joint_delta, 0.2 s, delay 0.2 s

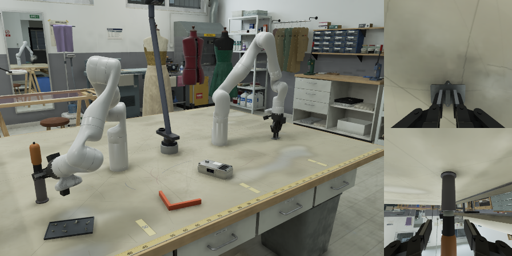R joints -25 58 11 84 35 89 33, 259 -690 135, -88 -23 -42, 26 -97 0, 59. L joints -66 37 8 117 -10 26 69, 187 702 28, 0 0 -100, -21 98 0, 16. Camera 1424 -866 599, -78 56 -27, 58 81 0

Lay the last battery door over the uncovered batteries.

L495501493500509497491484
